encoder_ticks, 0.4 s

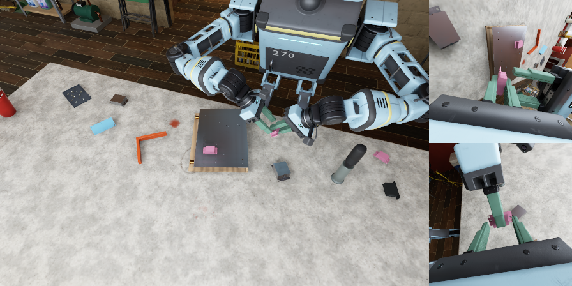R joints 106 37 -71 105 101 -63 -27, 502 -21 185, 0 70 -71, 100 0 0, 49. L joints 112 36 -83 104 -76 53 -119, 502 1 166, 0 -71 -70, 0 -70 71, 15. Torso joints 359. Base. Camera 1098 9 857, -55 -23 -81, -34 94 -3
3253,2464,1244,3242,3192,1336,1742,49,3326,2453,1107,3229,1188,2648,699,15,359,0,0,2048

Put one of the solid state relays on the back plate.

3243,2447,1234,3237,3172,1349,1750,49,3326,2453,1107,3229,1188,2648,698,0,359,0,0,2048
